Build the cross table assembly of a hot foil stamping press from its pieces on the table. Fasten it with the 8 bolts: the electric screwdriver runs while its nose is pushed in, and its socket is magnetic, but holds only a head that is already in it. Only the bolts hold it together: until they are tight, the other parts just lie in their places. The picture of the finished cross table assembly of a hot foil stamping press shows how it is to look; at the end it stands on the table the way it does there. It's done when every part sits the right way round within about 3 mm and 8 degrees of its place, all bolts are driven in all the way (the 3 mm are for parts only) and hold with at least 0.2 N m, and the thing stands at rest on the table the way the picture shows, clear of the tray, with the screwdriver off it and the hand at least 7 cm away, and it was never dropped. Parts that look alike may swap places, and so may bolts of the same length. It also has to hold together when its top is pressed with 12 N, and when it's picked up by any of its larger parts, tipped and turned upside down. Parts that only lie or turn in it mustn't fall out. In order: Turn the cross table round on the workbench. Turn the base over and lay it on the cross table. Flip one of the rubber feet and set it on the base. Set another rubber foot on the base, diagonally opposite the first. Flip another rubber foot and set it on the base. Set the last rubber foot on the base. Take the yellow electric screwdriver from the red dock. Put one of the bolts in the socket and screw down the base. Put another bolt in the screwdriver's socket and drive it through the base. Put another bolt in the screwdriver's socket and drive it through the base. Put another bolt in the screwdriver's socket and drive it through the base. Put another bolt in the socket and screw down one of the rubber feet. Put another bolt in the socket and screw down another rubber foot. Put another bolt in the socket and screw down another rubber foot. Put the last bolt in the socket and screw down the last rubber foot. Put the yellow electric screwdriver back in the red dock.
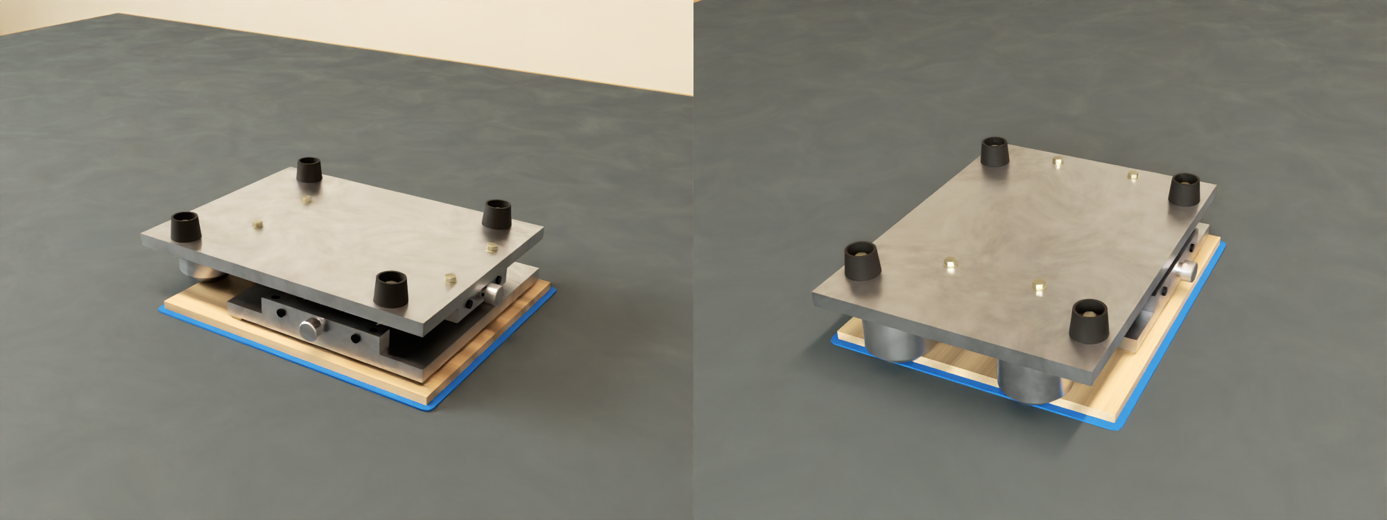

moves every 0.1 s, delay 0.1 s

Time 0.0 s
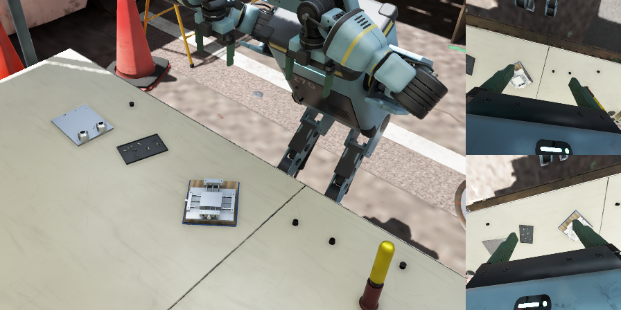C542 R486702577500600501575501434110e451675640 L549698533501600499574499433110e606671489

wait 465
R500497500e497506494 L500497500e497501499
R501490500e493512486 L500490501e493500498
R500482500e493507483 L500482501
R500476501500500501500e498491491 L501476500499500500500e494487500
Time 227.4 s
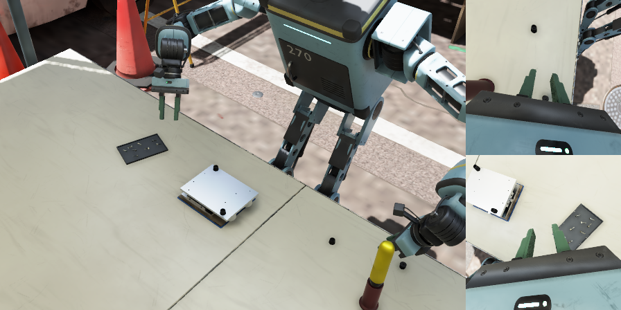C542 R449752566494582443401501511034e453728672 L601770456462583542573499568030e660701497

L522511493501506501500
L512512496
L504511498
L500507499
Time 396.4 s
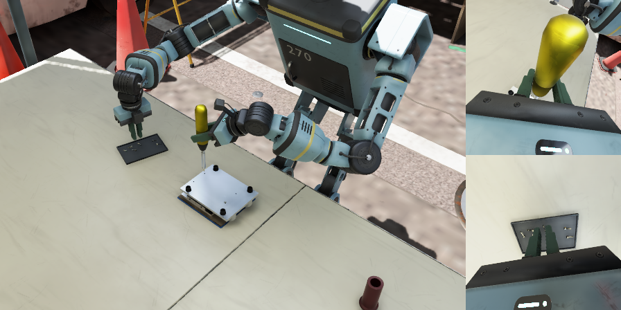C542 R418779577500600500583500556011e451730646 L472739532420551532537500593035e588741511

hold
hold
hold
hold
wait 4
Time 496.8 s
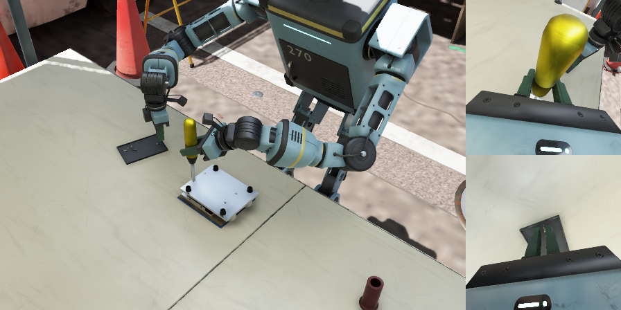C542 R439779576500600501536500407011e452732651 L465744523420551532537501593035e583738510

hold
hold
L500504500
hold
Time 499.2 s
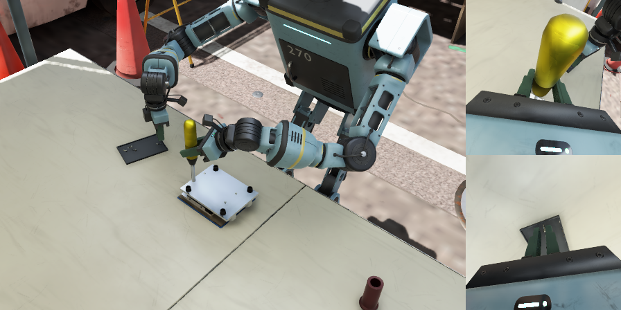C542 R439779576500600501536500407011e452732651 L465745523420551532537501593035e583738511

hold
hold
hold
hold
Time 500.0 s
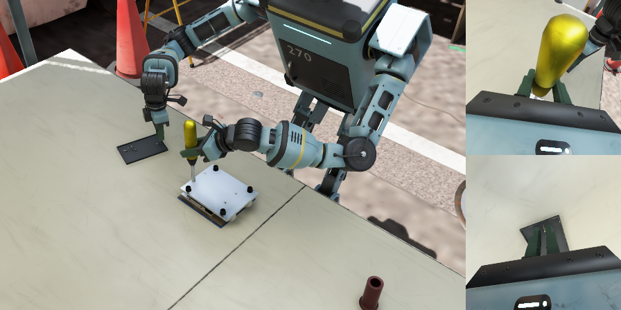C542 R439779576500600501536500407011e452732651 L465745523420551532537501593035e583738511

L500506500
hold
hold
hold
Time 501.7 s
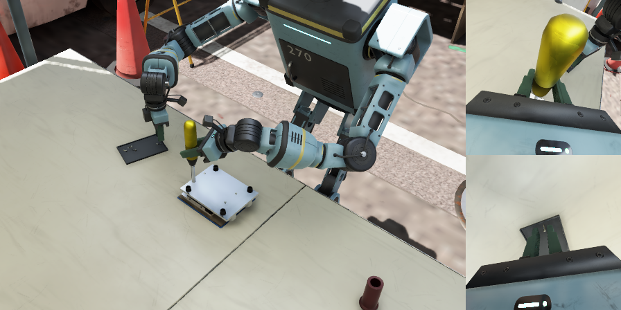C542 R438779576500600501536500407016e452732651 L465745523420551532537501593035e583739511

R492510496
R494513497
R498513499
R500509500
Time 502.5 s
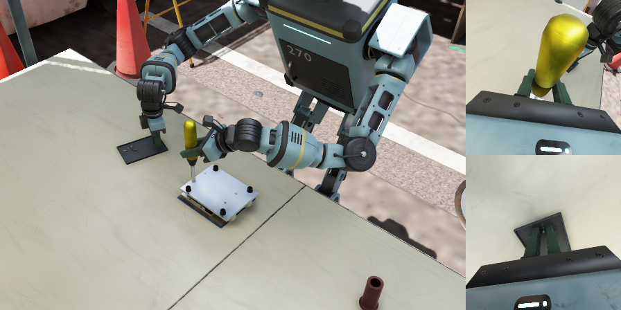C542 R436785575500600500536500407013e453733649 L465745523420551532537501593035e583739511

hold
hold
hold
hold
R499500499500500500497
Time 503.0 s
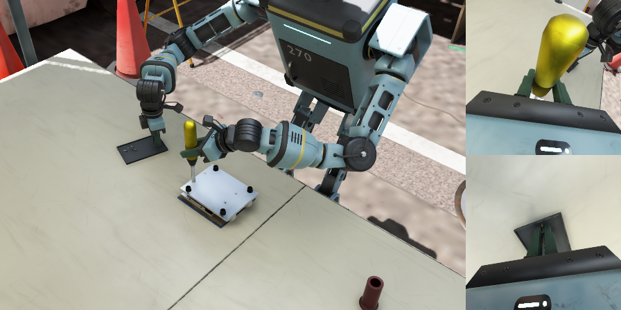C542 R436785575501600500536500407006e453733649 L465745523420551532537501593035e583739511

hold
R498499499
R497498499
R496499499
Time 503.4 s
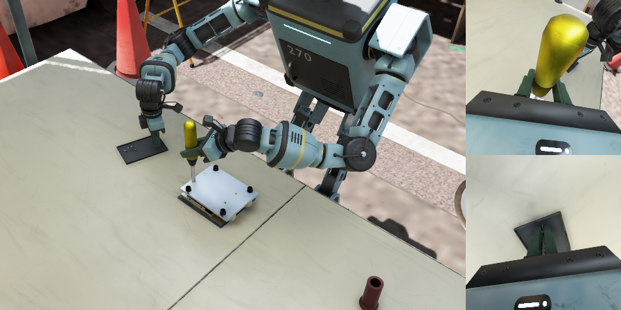C542 R435785575501600500536500407006e453733649 L465745523420551532537501593035e583739511

R495501498
R496502498
hold
hold
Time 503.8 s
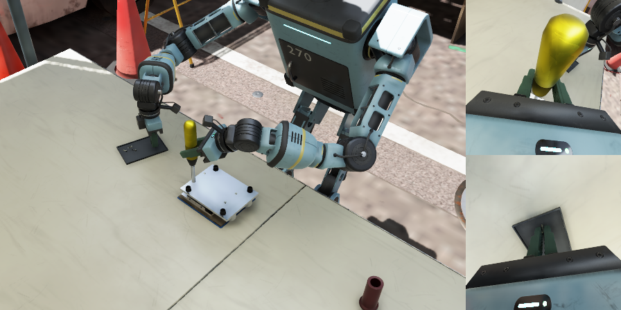C542 R434785574501600500536500407006e453733648 L465745523420551532537501593035e583739511

R499500500500500500505
hold
hold
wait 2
R500498499
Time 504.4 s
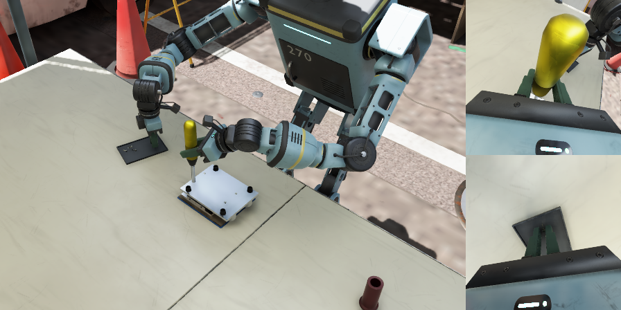C542 R433785574501600500536500407011e453733648 L465745523420551532537501593035e583739511

R500495499
R503490500
R506486502
R507488502
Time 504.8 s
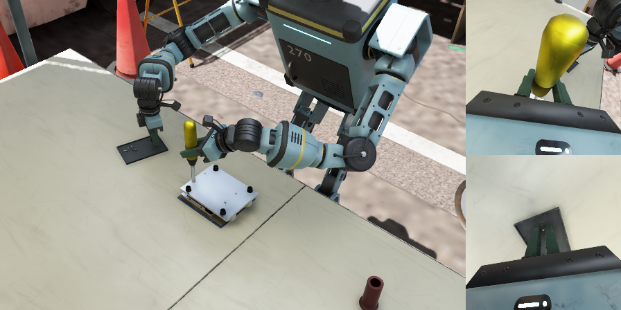C542 R434782574501600500536500407011e452732648 L465745523420551532537501593035e583739511

R506493502
hold
hold
R500500500
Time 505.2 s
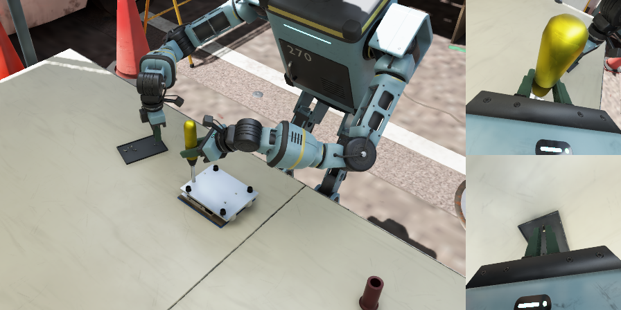C542 R437779575501600500536500407011e452731650 L465745523420551532537501593035e583739511

hold
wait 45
R499503500501501500503
R499508500
R499512499500501500500
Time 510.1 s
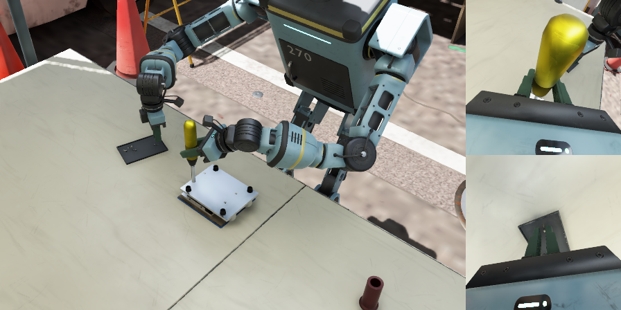C542 R437780575501600501535501406014e452731650 L465745523420551532537501593035e583739511

R500514499500501501495
R500513500
R500510500
R500506500
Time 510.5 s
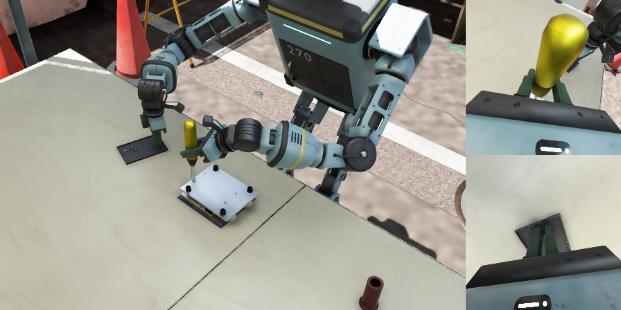C542 R437785575500600501534501406008e453733649 L465745523420551532537501593035e583739511

R500503501
hold
hold
R500502500500500499491
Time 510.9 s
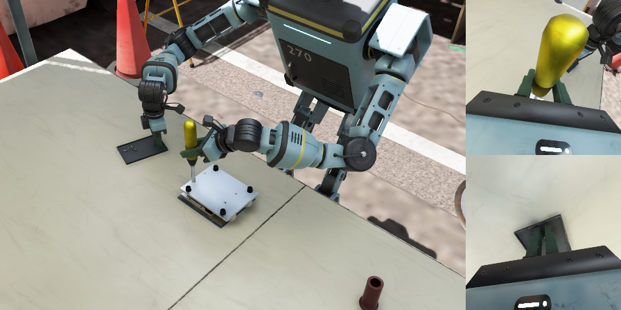C542 R437786575500600501534501406008e453733650 L465745523420551532537501593035e583739511

hold
hold
hold
hold
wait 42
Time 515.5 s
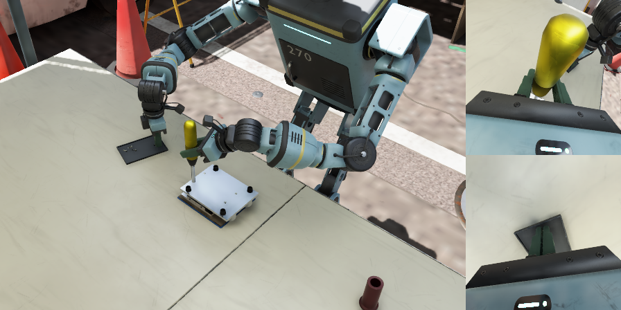C542 R437786575501600501534500406002e453733650 L465745523420551532537501593035e583739511

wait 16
R499501500
R499498500
R499494500
R500487499499503500500
R502483499499507498500e500499500
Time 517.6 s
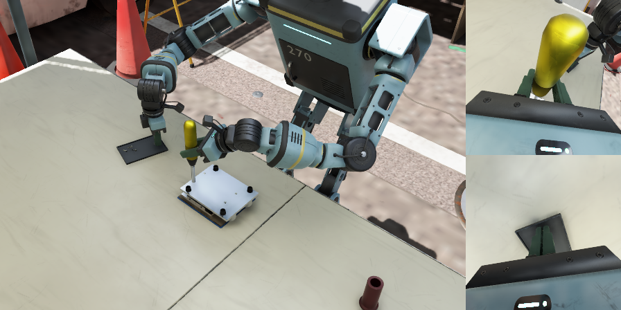C542 R436784575501600501534500406002e453733650 L465745523420551532537501593035e583739511

R504483496498515494500
R506485492497524491500
R508488489497534488500
R510492487497541484500
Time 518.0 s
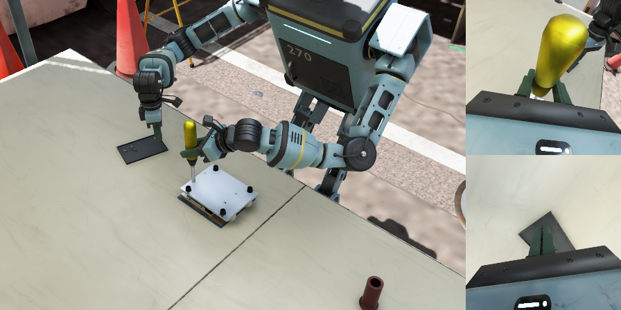C542 R439777573510599496506495400002e453733649 L465745523420551532537501593035e583738511

R512494486499543482500
R512495486501544480500e510514492
R511494485504544478500
R511494485506543476500
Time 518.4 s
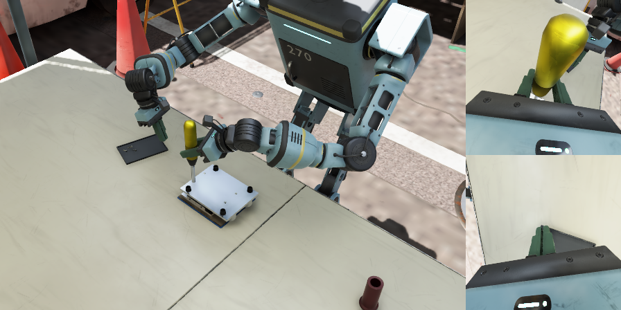C542 R444774567530594483444503417002e456737646 L465745523420551532537501593035e583738511

R511494485508542475500e504505495
R511495487510540474500
R511494487512539473500
R511493486514537471500
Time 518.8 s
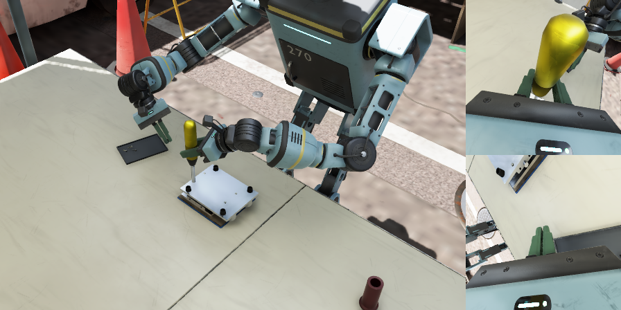C542 R449770560551580468415544473002e460742643 L465745523420551532537501593035e583739511

R510493486516535470500 L500504500
R510493486518534468500 L500502500
R510493487519531467500 L500496500
R510492488521528467500 L499490501500500500500
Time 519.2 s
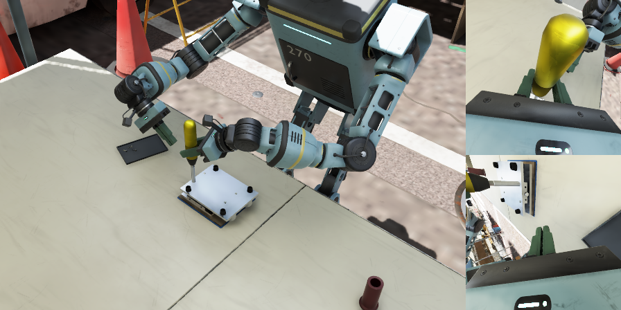C542 R453767554566562458444578527002e463745639 L465744523420551532537501593035e583738511

R511492488523526466500 L498481504
R512491488524524465500 L497469508
R511491488525521464500e510506488 L496466517
R510491488526519463500 L494465525
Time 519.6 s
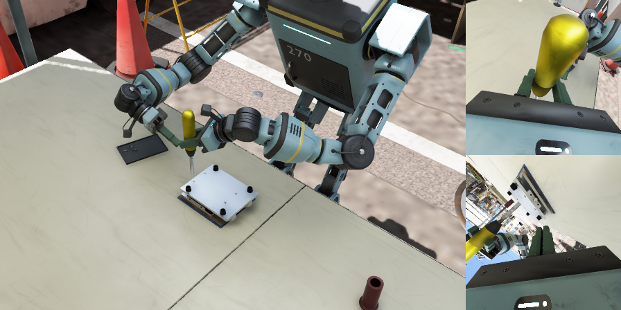C542 R457764549576544451496577563002e465746636 L464736525420551531537501593035e581735510

R510491488527516462500 L491463532
R509492489527513463500 L488464533
R508492489525510466500 L490471531
R507493491522508469500 L494481526
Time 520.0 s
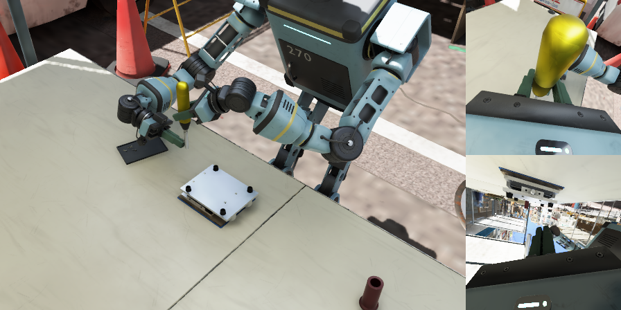C542 R462760544582521447545535582002e469748631 L459721538420551532537501593035e573729511

R506496494516505477500e508504493 L498493517501500501500
R504498496511502485500 L500502508
R502499498506501493500 L501506503
L501505500
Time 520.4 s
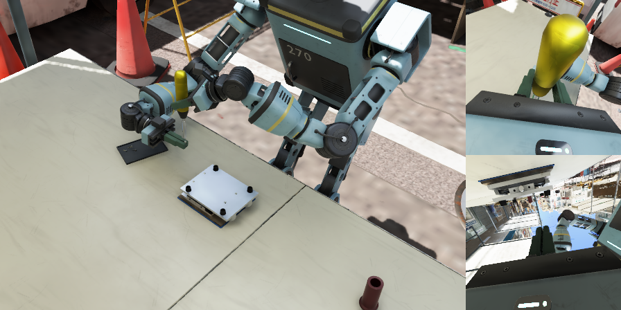C542 R464759542583508445555500583002e472749628 L458719545420550532537500593035e569728513

L500502500
hold
hold
hold
R500500500
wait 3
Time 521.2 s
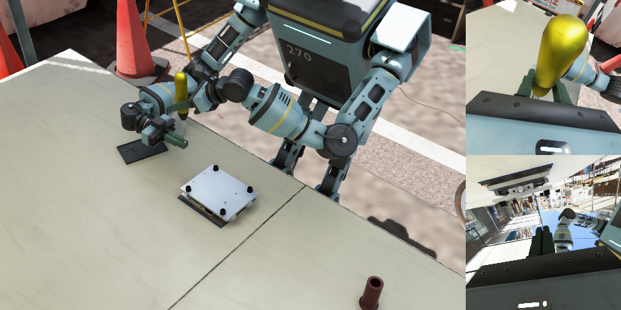C542 R464759542583508445556500583002e472749628 L458720545420550532537500593035e570729513

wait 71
L501500500
L500501500
R500499500 L500503501
L500504501
L500504501
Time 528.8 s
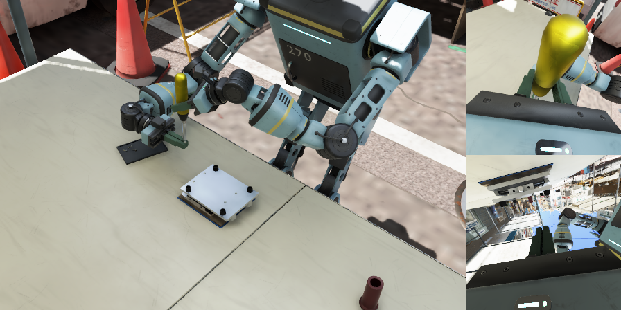C542 R464759542583508445556500583002e472749628 L458722545420550532537500593035e570729514

L500504500
L501504500
L501505500499500499500
L500506500
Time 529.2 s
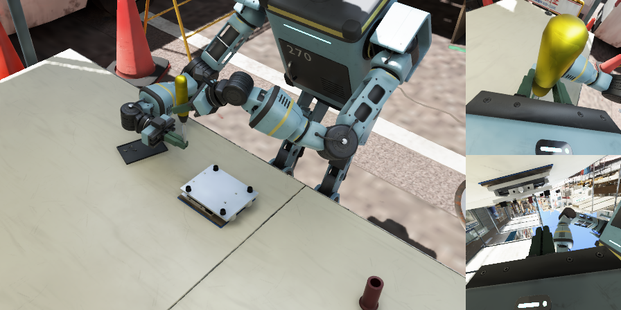C542 R464759542583509445556500583002e472749628 L458723545419550532537500593035e570730514

R500498500499500499500 L500507500
L501507499
L501508499
L500508500
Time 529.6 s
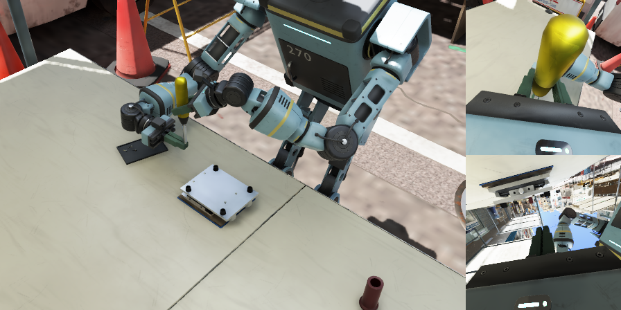C542 R464759542583508444556500583001e472749628 L458725545420551532537501593035e571731514

hold
L500504501
L500500501
L500498500
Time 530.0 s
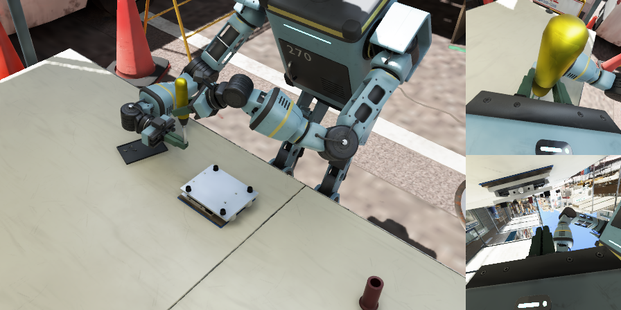C542 R464759542583508445556500583002e472749628 L458725545420551531537501593035e571731514

L501499500
L501500500
hold
hold
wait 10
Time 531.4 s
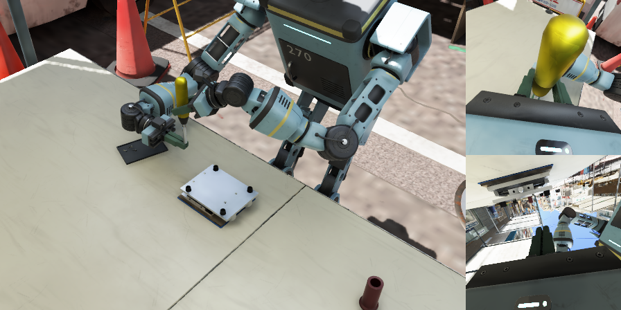C542 R464759542583508445556500583002e472749628 L458724545420551531537501593035e571731514

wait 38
R500499500500500500522
hold
L500500500500500500500
hold
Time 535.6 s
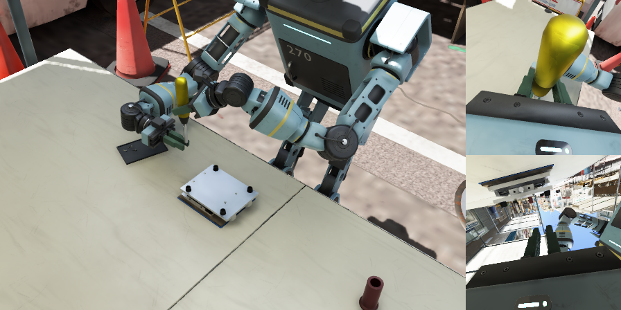C542 R464759542583508445556500583021e472749628 L458725545420551532537500593035e571731514

R500501501
R498501502 L500494501
R494501504 L500491500
R489501508 L502488496
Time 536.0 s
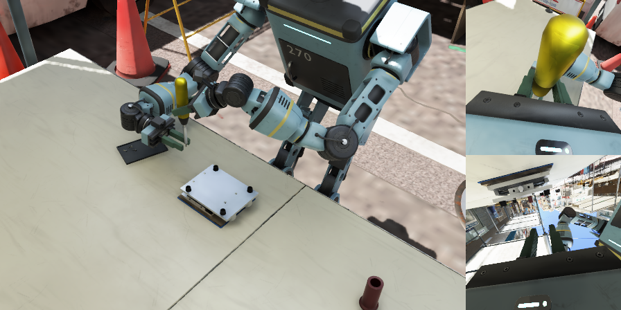C542 R463759542583508445556500583024e471749628 L458724545420551532537501593035e570730514

R483502512501500502487 L505487490
R477504515504500508500 L510490481
R472507517508499515500 L516496472
R468511517513498525500 L521503464
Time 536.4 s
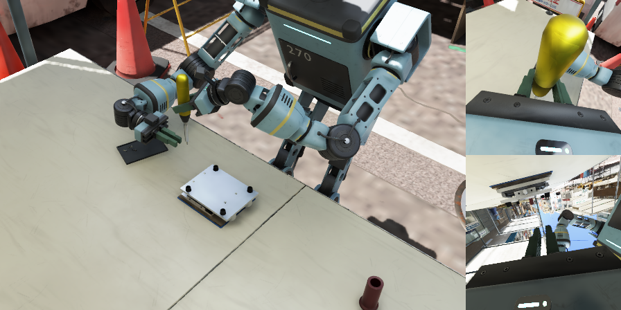C542 R456760547582513445556501583011e467746630 L460720541420551532537501593035e572728511

R465515518517498533500 L524506459
R462517520520497538500e480479512 L524507457
R460517522521496541500 L522508456
R457515522523495541500 L521511454
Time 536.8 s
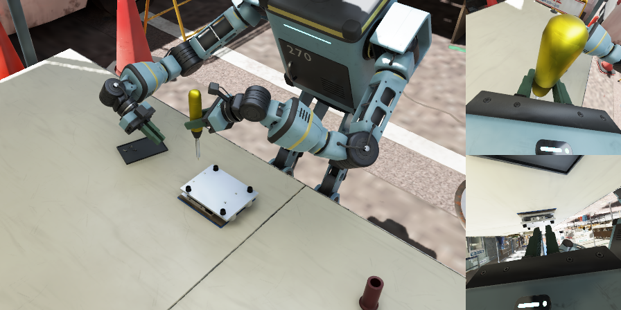C542 R441766555567560456551506586011e458737634 L470722524420551532537501593035e583730504

R455514522523495540500 L521512453
R458515520521495536500 L522511454
R465516519518495530500 L522510457
R475516513513496521500 L519512464
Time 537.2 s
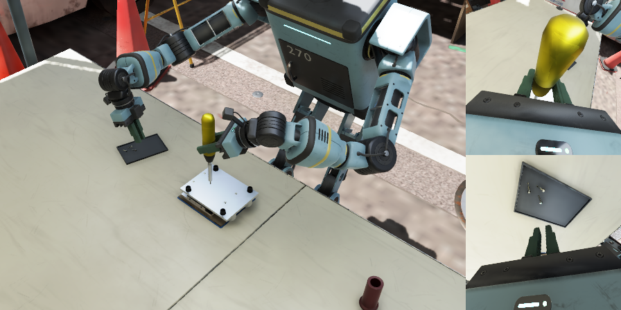C542 R420773565517598489540504592011e451727636 L481728502420551532537501593035e596730499

R485515507508498513500 L515515472
R494512503504499506500 L510515482
R498507502 L506513491
R500503501 L503509497
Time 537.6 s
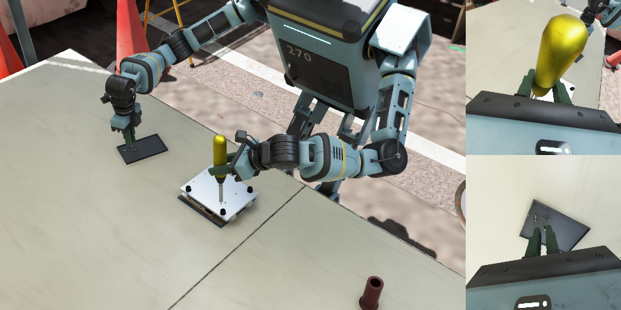C542 R414778567500600499537501593011e451727636 L487734492420551532537500593035e600731499

R501501500 L501505499
L500502500
hold
hold
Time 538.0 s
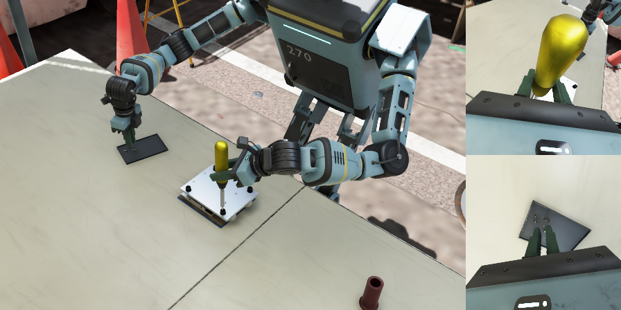C542 R414779568500600499537500593011e451728636 L487737491420551532537501593035e601732499

R500500500
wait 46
L501501500
L501504501
L501505500500500501500
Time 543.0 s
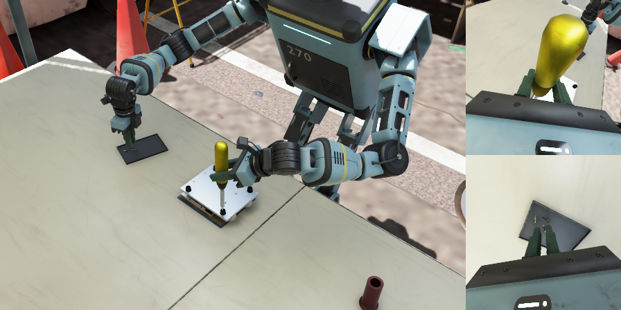C542 R414779568500600499537501593011e451728635 L487738491420551532537501593035e601733499

L501504500
L501504499
L501503500
L500504500
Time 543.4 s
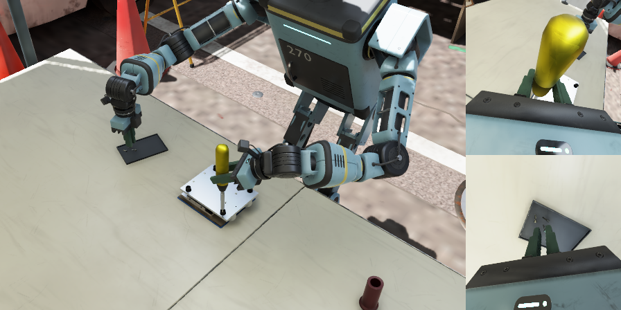C542 R414779568500600499537501593011e451728635 L487739491420550532537501593035e602734500

L500506500
L500507500
L500507500
hold
